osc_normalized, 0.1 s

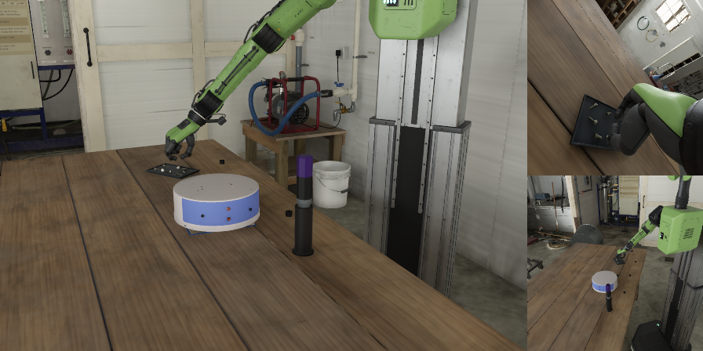R 146 -700 39, -2 -24 -97, 94 -32 6, 4, tips 18 33 106, 18 61 108, 6 43 74, -10 40 66. Base. Camera 1361 415 508, -80 -52 -31, -54 84 -1

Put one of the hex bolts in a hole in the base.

[0.000, 0.000, 0.000, 0.000, 0.000, 0.000, 0.92, 0.000, 0.000, 0.000, 0.000, 0.000, 0.000, 0.000, 0.000, 0.000, 0.000, 0.000, 0.000, 0.000, 0.000, 0.000]
